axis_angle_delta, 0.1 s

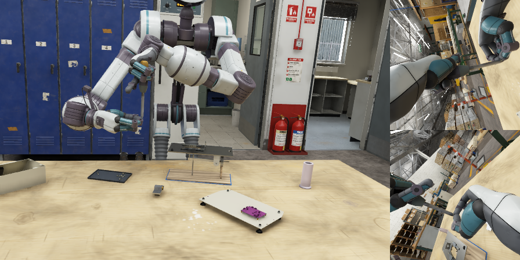R 738 -248 255, -16 99 -2, 98 15 -15, 0, tips 23 51 133, 28 66 135, 9 56 78. L 792 -210 402, 77 49 -41, -55 83 -6, 0, tips 85 -118 98, 31 -40 86, 8 -44 69. Base. Camera 1966 -312 532, -95 20 -24, 19 98 6

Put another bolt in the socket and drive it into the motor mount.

right position: 0.0 -0.1 0.2; thumb: 0.1 0.8 -0.4; index: 0.1 -0.7 -0.4; middle: 0.0 0.0 0.1
left position: 0.0 0.0 -0.1; thumb: -0.1 0.0 0.1; index: 0.0 -0.1 -0.6; middle: 0.0 -0.5 -0.1
